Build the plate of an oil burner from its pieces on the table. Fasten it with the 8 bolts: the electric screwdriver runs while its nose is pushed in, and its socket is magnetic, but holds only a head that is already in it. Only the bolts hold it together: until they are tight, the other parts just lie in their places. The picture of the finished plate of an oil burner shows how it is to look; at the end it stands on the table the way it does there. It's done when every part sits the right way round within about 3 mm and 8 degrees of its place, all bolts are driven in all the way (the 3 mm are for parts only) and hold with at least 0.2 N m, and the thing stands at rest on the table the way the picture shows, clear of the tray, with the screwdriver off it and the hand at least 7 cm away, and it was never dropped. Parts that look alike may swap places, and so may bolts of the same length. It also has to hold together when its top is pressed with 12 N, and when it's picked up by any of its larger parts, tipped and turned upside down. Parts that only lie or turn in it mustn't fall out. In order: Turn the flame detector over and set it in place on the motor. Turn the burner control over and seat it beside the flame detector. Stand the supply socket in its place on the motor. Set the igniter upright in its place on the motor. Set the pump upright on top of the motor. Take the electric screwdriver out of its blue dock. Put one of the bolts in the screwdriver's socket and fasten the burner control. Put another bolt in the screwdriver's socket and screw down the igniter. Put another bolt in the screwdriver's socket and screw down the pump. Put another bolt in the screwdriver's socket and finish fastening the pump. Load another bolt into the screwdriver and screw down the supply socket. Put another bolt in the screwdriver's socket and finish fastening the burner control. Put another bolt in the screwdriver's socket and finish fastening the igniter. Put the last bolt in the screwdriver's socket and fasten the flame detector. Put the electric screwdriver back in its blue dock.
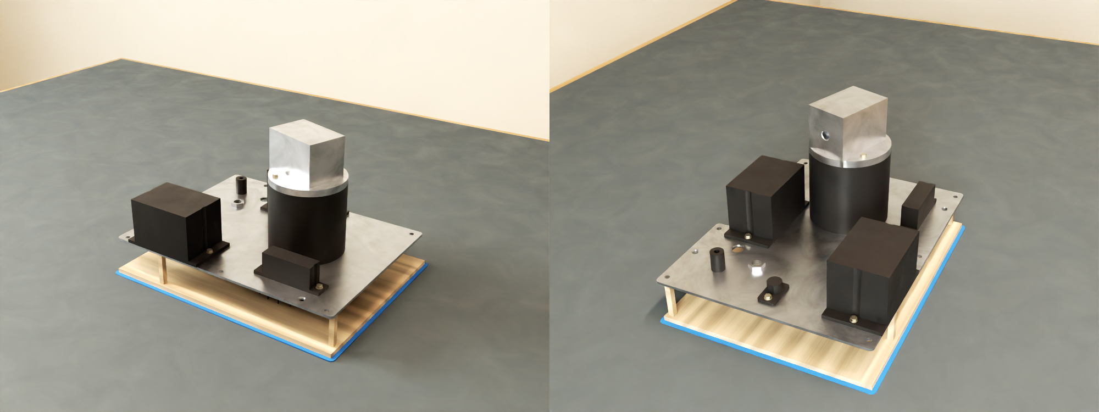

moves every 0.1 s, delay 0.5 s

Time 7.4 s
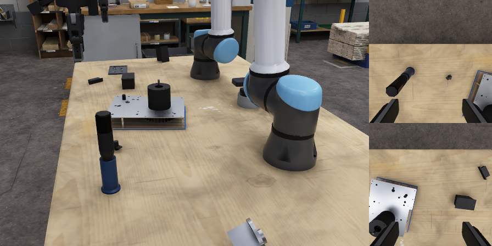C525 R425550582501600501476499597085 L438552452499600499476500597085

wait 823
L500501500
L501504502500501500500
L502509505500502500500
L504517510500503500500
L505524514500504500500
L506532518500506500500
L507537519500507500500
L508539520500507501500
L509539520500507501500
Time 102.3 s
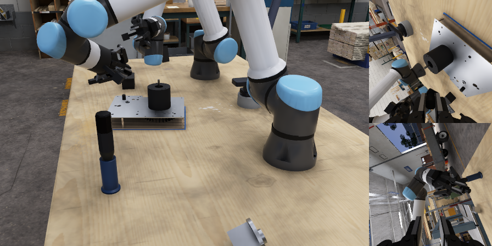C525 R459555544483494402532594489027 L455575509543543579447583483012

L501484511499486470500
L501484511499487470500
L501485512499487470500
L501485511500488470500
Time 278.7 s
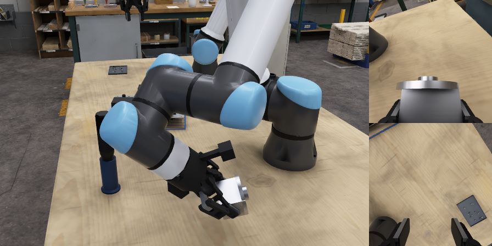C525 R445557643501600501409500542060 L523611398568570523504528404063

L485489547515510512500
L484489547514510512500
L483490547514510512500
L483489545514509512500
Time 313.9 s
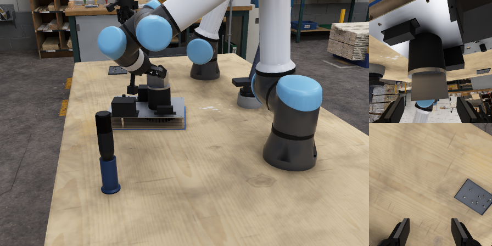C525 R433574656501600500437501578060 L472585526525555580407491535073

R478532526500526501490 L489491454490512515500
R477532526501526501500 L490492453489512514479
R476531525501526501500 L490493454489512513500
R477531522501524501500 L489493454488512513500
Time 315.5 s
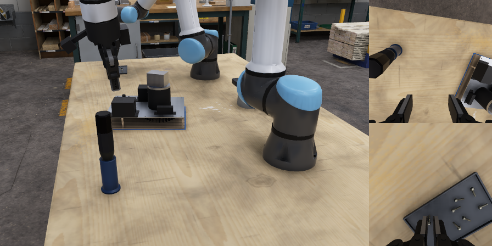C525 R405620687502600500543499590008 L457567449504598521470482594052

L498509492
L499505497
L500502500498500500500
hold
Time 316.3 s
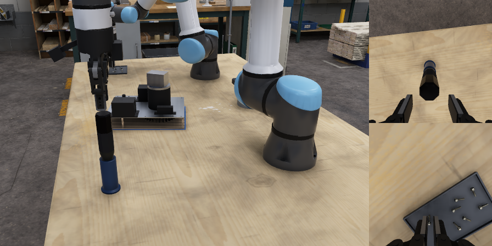C525 R405620687501600500543499591008 L455572429500600500486500599052

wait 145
R501502499500501500500 L500502499
R501506499500502500500 L500506499501500501500
R501510499500502500500 L500512499501501501500
R501512499500502500500 L500517499
R500511499500502500500 L500521499
R500507499 L500522500
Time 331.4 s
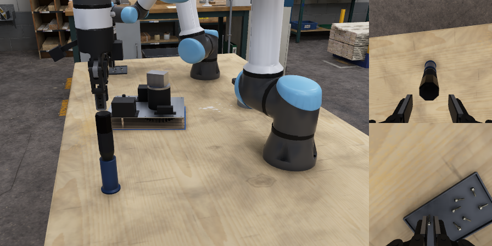C525 R405621687501600500543499590008 L455572429500600499486501599052

R500504499 L500519500
R500501500 L500516500
L500511500
L500507500
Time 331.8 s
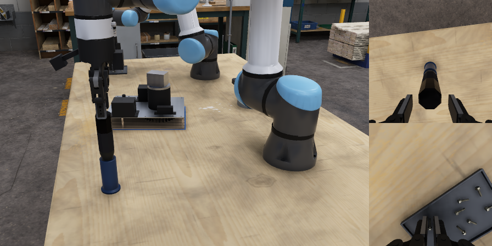C525 R405625686502600500546499589008 L455579429500600500487500599052

L500503500
R500501500
hold
hold
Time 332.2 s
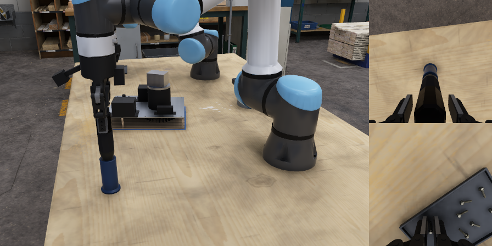C525 R405626686501600500546499589008 L455586429500600500487500599052

hold
hold
hold
hold
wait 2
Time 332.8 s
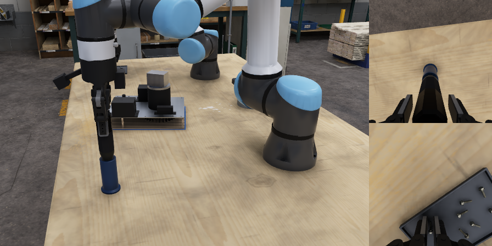C525 R405626686501600500546499589008 L455587429499600500487500599052

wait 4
R500501500500500500492 L500500500501500500460
L500500500501500500460
L500500500500500500460
L500500500500500500490
L500500500500500500490
L500500500500500500490
hold
hold
hold
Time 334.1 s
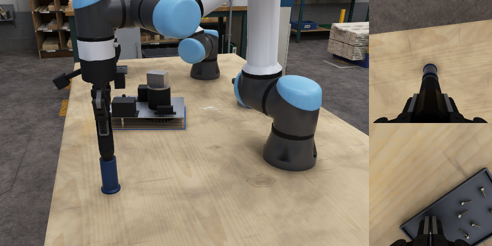C525 R405626686501600500546499589001 L455587428499600500487500599034

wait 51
R500500500 L500499500
R500497500 L500495500
R501493499 L500489499
R503489494498499498500 L500481499
R506488486495498495500 L500474500
R511489475491498492500 L500467500
R516491466487497489500 L500465500
R519494459485497486500 L499464500
R520495456484497484500 L498464502500501500500
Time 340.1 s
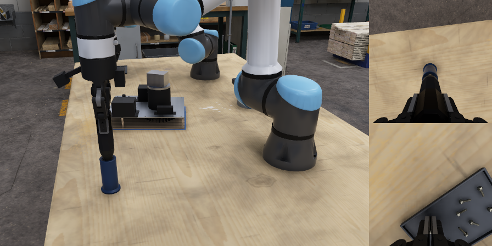C525 R405625686501600500546499589001 L455585428499600500487500599034

R521496455484498483500 L499471509500502500500
R520496454485498482500 L499479517500503500500
R518496454485499482500 L499487528500505500500
R517495455486500482500 L498492538500506500500
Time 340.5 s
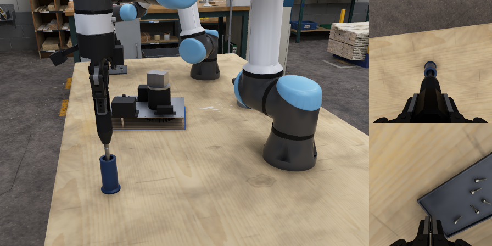C525 R411620674515598486543507590001 L455570428499600500487500599034

R517496454487501481500 L498495545500507500500
R518497452488501480500 L498496548501508500500
R519499455489501481500 L498497547501508500500
R519499455489502480500 L498498548501508500500
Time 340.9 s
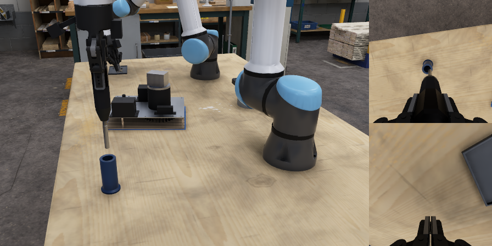C525 R420618654539586467542515589001 L454559434499600500491500600034

R519499454491503480500 L500499548500508500500
R519498454492503480500 L501500548500508500500
R519497454493504479500 L500501549501508501500
R518497455495504479500 L498501548501508501500
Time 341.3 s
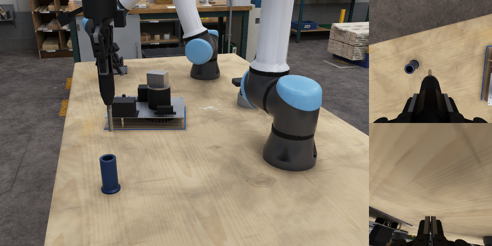C525 R427616636557568455547518586001 L453558451499600500501500600034

R516498460496504481500 L497500547501508500500
R513498467497504485500 L496499545501508500500
R510499476498503489500 L496499547501507500500
R507500485499502493500 L496498549500507500500
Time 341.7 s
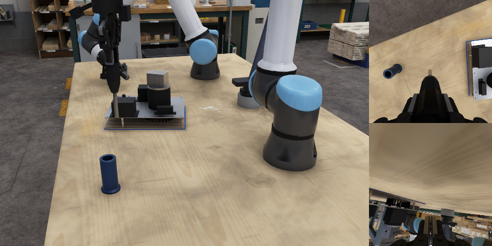C525 R436615614573540445555513582001 L453558475500600500514500599034

R503500493499501496500 L496498550500508500500
L497498549501508500500
L498498548501508500500
R500500500 L499497548501508501500
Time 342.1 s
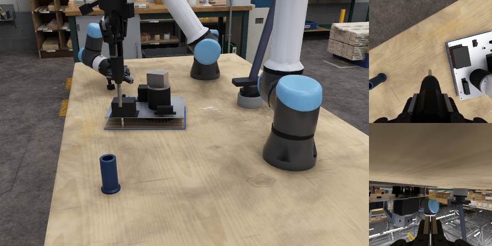C525 R442614599578520440561502579001 L452558494499600500525500597034

L499498548501508501500
L498500547501508500500
L497501548500508500500
L496500548500508500500
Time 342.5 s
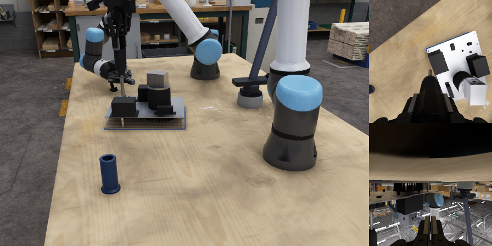C525 R444614595578514439562499579001 L451558515500600500536500593034

L497500549501508500500
L498501548501508500500
L499500547501508501500
L500500546501508501500
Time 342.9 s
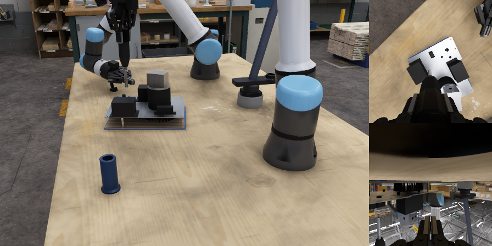C525 R444614595578514439562499578001 L450558539500600500548500587034

L500499547501508500500
L498500548500508500500
L496500547500508500500
L495501542501507500500
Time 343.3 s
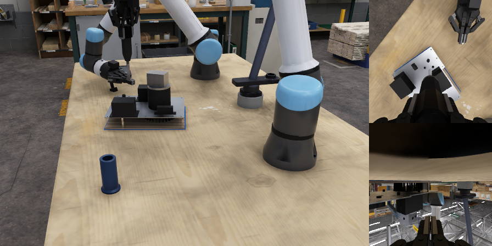C525 R444614595578514439562499578001 L449558561499600500559500581034

L497505534501506500500
L498509524501504500500
L499512514501502500500
L499513506
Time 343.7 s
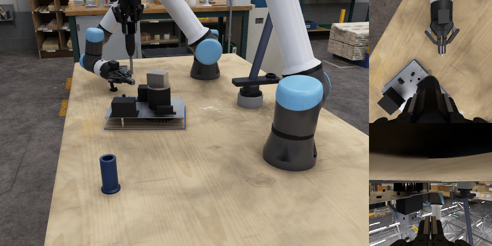C525 R444614595578514439562499579001 L448558582499600500568501573034

L500511502500501501500
L500506500
L500501500500500500500
hold
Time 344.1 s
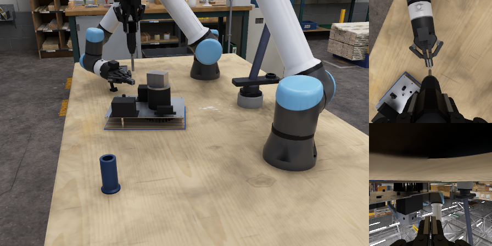C525 R444614595578514439562499578001 L447561594499600501573500568034

hold
L500499499
hold
hold
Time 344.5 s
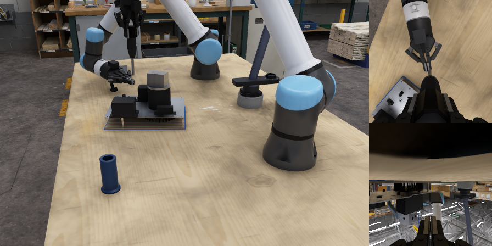C525 R444614595578514439562499578001 L447566596499600501574500567034

hold
hold
hold
hold
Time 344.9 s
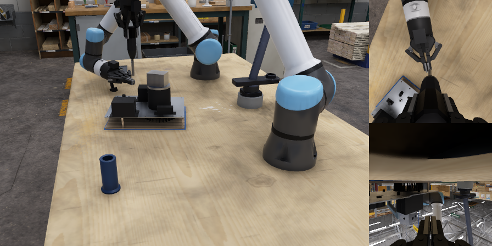C525 R444614595578514439562499578001 L447566596499600501574500567034

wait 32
L500500499
L500501497
L500502495
L501503494
L501503494
L501502496
hold
hold
hold
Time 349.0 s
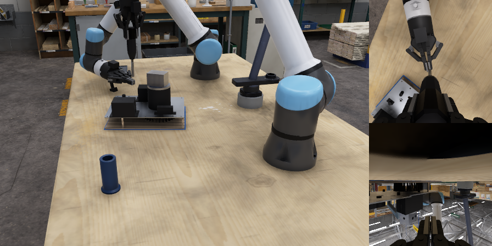C525 R444614595578514439562499578001 L447567594499600501574500567034

hold
hold
hold
hold
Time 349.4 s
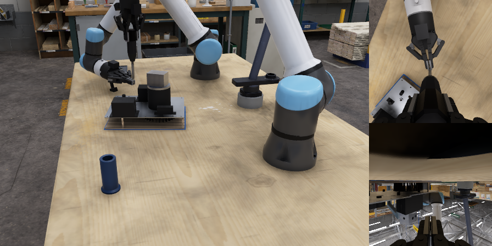C525 R444614595578514439562499578001 L447568593499600501574500567034

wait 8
L500501500
L500502500
hold
hold
hold
hold
hold
hold
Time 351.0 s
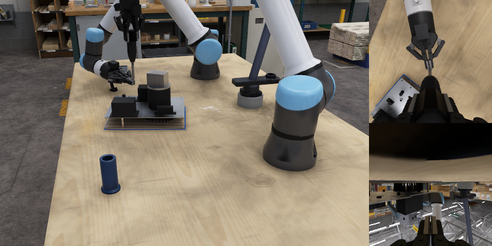C525 R444614595578514439562499578001 L447568593499600501574500567034

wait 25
L500500500500496500500
L500500500500489500500
L500500500500484500500
L499500500500483500500
L499500500500483500500
L500500500500483500500
L500500500500483500500
L500500500500483500500
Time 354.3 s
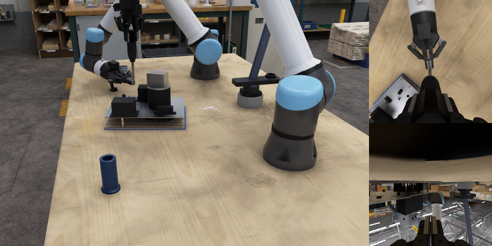C525 R444614595578514439562499578001 L447568593499600501567500575034

L500500500500483500500
L500500500500482500500
L500499500499482500500
L500499500499483500500
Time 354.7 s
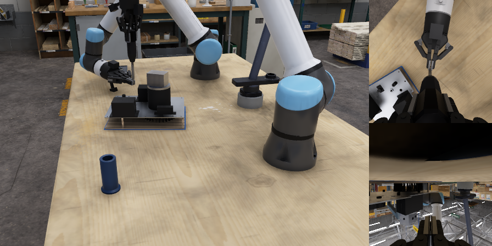C525 R444614595578514439562499578001 L447568593499600501547499588034

L500499500500484500500
L500498500500483500500
L500498500500482500500
L500498500500483500500
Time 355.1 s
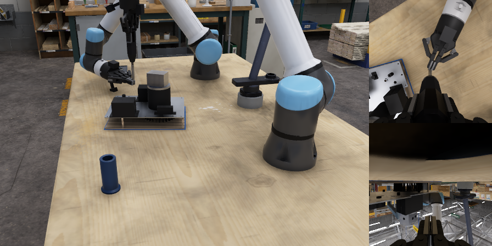C525 R444614595578514439562499578001 L447569593499600501519499598034

L500498500500483500500
L500498500499483500500
L500498500499483500500
L500498499500483500500
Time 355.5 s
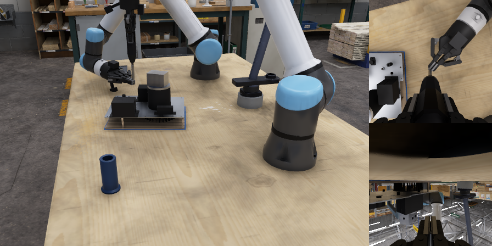C525 R444614595578514439562499579001 L447569593499600501493499600034

L500499499
L500499500500505500500
L500499500499515500500
L500499500499519500500
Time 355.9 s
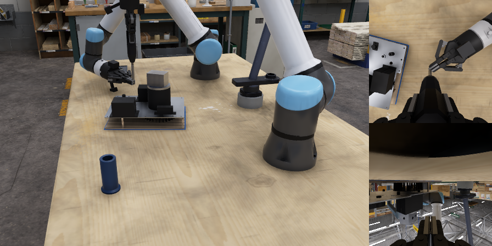C525 R444614595578514439562499578001 L447569593498600501467499594034

L500499500500519500500
L500499500500518500500
L500499500499514500500
hold
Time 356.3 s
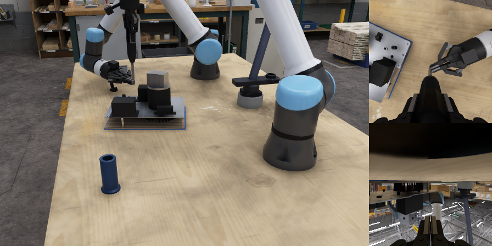C525 R444614595578514439562499578001 L447569593498600501463498593034

hold
L500499499500500500500
hold
hold
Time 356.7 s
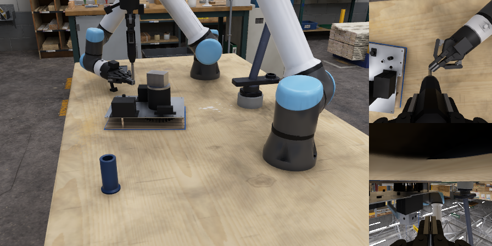C525 R444614595578514439562499578001 L447569593498600501490499599034

hold
L500499500499500500500
hold
hold
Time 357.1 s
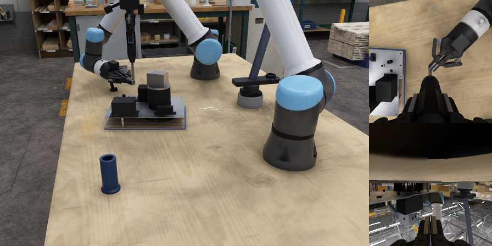C525 R444614595578514439562499578001 L447569593498600501493498600034

hold
hold
hold
hold
hold
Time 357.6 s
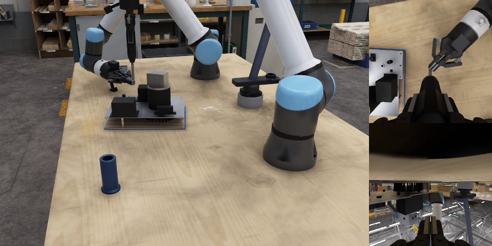C525 R444614595578514439562499578001 L447569593499600501493499600034

hold
hold
hold
hold
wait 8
